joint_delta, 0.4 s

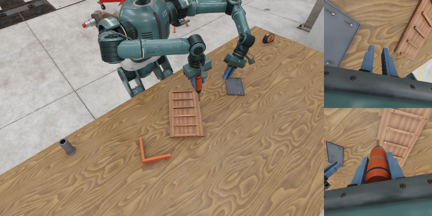R joints 114 22 -107 90 -64 76 -105, 476 -40 232, 1 15 -99, -23 -96 -15, 36. L joints 83 61 -93 100 -69 63 11, 456 210 105, 0 -51 -86, -36 -80 48, 17. Torso joints 336. Base. Camera 920 -545 851, -54 36 -76, 62 78 -7

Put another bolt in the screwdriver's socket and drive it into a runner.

R510471445465487531674464 L535486465484441540788500 B500500500
